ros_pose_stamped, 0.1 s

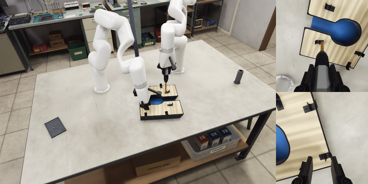R 486 -108 121, 11 17 -98, 83 -55 -1, 34. L 339 86 227, -1 1 -100, 0 -100 -1, 29. Camera 1276 -384 923, -74 21 -64, 32 95 -6
right_pose: {position: {x: 0.4857, y: -0.1076, z: 0.1213}, orientation: {x: -0.877, y: -0.469, z: -0.089, w: 0.051}}
right_gripper: {position: 0.0340}
left_pose: {position: {x: 0.3392, y: 0.0860, z: 0.2271}, orientation: {x: -1.000, y: -0.001, z: 0.006, w: 0.004}}
left_gripper: {position: 0.0286}

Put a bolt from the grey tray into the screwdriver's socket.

right_pose: {position: {x: 0.4494, y: -0.1107, z: 0.1232}, orientation: {x: -0.909, y: -0.415, z: -0.041, w: 0.022}}
left_pose: {position: {x: 0.3382, y: 0.0868, z: 0.2219}, orientation: {x: -1.000, y: 0.000, z: 0.010, w: 0.005}}
left_gripper: {position: 0.0000}
